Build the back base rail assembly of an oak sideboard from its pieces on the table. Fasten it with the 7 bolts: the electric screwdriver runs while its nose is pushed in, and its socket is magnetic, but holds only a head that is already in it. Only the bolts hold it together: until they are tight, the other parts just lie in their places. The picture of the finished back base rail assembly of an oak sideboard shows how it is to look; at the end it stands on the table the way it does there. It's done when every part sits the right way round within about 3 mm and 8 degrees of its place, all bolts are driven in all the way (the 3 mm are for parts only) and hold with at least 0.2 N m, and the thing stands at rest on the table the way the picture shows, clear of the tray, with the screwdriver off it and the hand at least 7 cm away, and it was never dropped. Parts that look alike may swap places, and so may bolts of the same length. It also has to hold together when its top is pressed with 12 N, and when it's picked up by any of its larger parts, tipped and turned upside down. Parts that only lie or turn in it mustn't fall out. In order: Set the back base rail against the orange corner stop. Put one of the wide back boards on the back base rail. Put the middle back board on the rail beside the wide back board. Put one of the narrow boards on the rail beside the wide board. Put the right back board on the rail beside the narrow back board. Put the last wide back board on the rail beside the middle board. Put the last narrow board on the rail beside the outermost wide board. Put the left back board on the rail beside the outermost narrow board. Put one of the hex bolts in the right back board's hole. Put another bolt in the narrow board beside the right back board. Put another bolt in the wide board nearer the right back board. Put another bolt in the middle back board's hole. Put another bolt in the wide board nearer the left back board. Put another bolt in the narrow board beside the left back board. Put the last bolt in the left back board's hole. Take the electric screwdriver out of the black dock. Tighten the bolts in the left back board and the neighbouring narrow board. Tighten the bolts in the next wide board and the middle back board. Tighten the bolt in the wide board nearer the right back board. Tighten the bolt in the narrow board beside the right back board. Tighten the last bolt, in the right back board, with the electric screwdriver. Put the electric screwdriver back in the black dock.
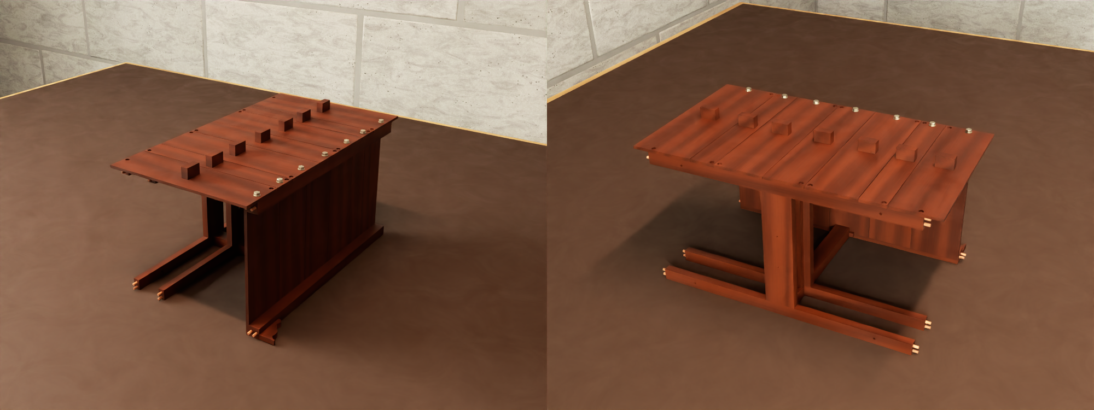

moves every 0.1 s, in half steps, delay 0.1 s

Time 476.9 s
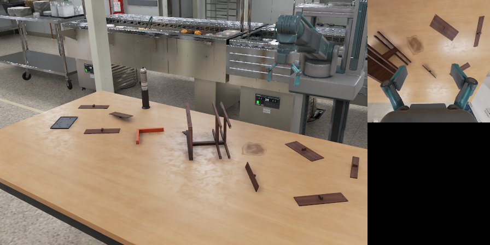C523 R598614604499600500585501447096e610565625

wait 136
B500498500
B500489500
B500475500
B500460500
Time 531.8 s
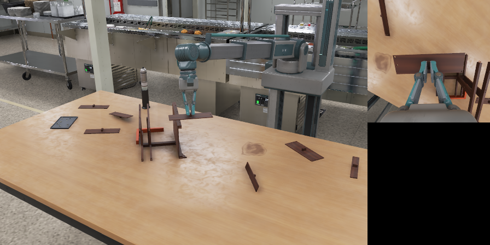C523 R504636592504597476401501487007e517585624

R374502579
R379506576
R389512571
R415528554
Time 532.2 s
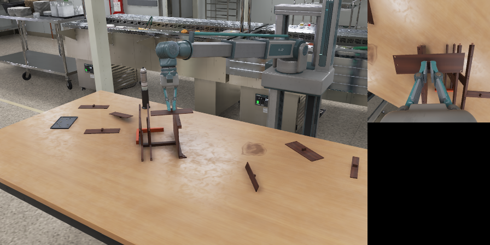C523 R484636604504597476401501487007e499585635

R441540536
R469544520
R487536509
R497522503
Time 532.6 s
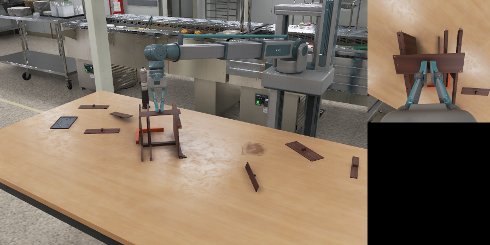C523 R473641611504597477401501487007e489589641

hold
hold
hold
hold
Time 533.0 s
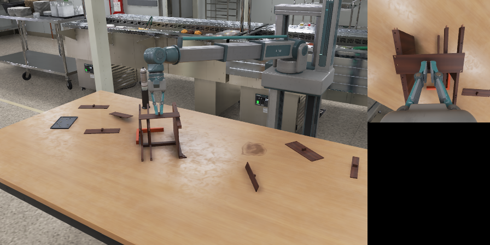C523 R473644611504597477401501487007e489591641

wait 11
R500502500
R500506500
R500510500
R500512500
R500514500498500499500
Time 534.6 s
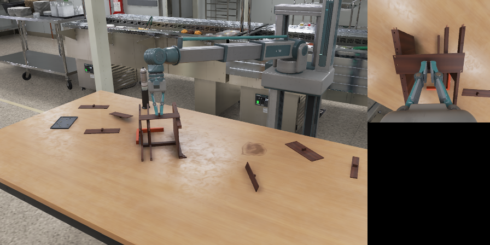C523 R473644611504597477401501487007e489592641

R500512500
R500512500
R500510500
hold
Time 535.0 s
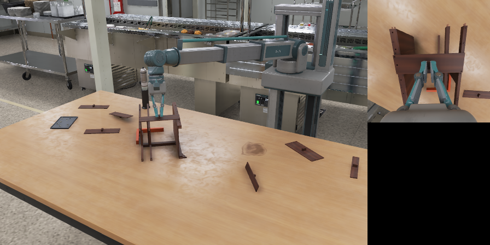C523 R473646611504597476401501487007e489594641

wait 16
R500504500502500501519
R500502500
R500500500
hold
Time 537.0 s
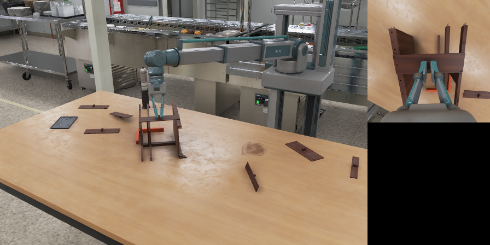C523 R473647611504597476401501487014e489595641

hold
hold
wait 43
R500498500
R499482502
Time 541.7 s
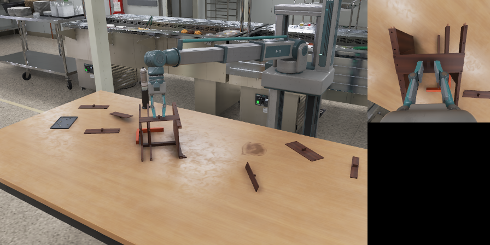C523 R473647611504597476401501487026e489594641

R496462505500502500500
R481450530502508501500
R462450557504516499500
R442464587506522500500
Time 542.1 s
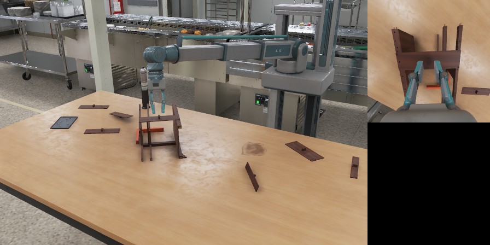C523 R471642613503597477401501488026e488590642

R431478609506528500500
R426492620508530500500
R422500627508532500500
R421502629509532498500
